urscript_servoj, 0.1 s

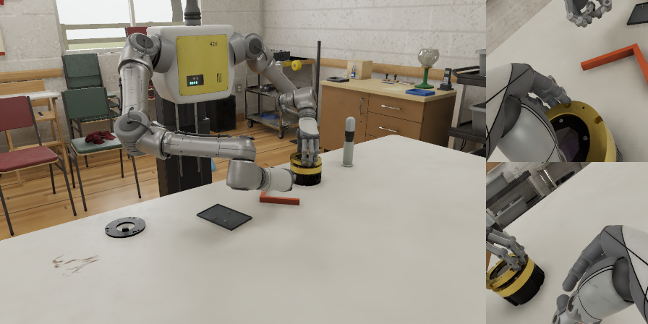R joints 49 32 -50 75 120 -63 0, 581 0 102, -73 53 -43, 63 77 -10, 0, tips 18 40 123, 19 62 124, 7 47 80, -11 43 71. L joints 5 46 -30 138 30 -72 32, 464 205 90, -2 -12 -99, -90 44 -3, 104, tips 8 17 130, 26 -102 135, 7 -108 135, -11 -109 132. Torso joints 735. Base. Camera 1480 -739 583, -78 52 -35, 56 83 -2
servoj([0.8475, 0.5600, -0.8656, 1.3105, 2.1017, -1.0988, 0.0004]) # right
rq_move(255) # right
set_thumb([0.018, 0.040, 0.123]) # right
set_index([0.019, 0.062, 0.124]) # right
set_middle([0.007, 0.047, 0.080]) # right
set_ring([-0.011, 0.043, 0.071]) # right
servoj([0.0864, 0.8076, -0.5268, 2.4111, 0.5312, -1.2491, 0.5533]) # left
rq_move(0) # left
set_thumb([0.008, 0.017, 0.130]) # left
set_index([0.026, -0.102, 0.135]) # left
set_middle([0.007, -0.108, 0.135]) # left
set_ring([-0.011, -0.109, 0.132]) # left
set_torso([0.735])
set_base([0.000, 0.000, 0.0000])

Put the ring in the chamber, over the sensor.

set_index([0.018, 0.061, 0.124]) # right
servoj([0.0916, 0.7986, -0.5418, 2.4148, 0.4927, -1.2710, 0.5613]) # left
rq_move(30) # left
set_thumb([0.003, -0.001, 0.132]) # left
set_index([0.023, -0.078, 0.135]) # left
set_middle([0.008, -0.091, 0.135]) # left
set_ring([-0.010, -0.105, 0.133]) # left
